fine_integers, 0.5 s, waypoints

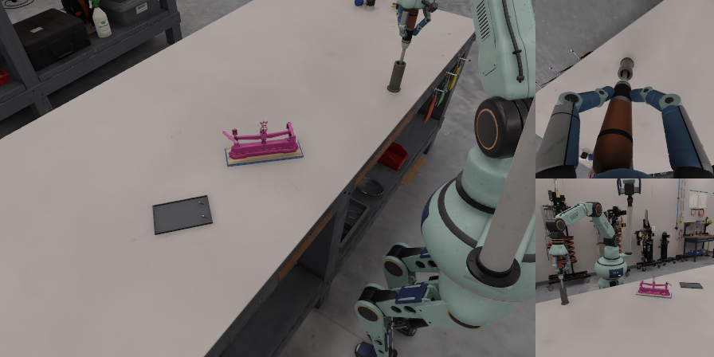R 375 -474 219, -4 -6 -100, 87 49 -6, 22, tips 0 -25 145, 14 8 143, -15 7 144. Base. Camera -14 779 836, 42 -55 -73, -80 -60 -1
37450,-47350,21878,-15823,-27111,1095,2219,0,-2479,14534,1407,773,14348,-1474,727,14398,0,0,0

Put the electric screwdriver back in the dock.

37399,-47309,16822,-15827,-27117,1103,763,-200,626,12734,-710,-998,12652,1234,-1466,12000,1,10,0
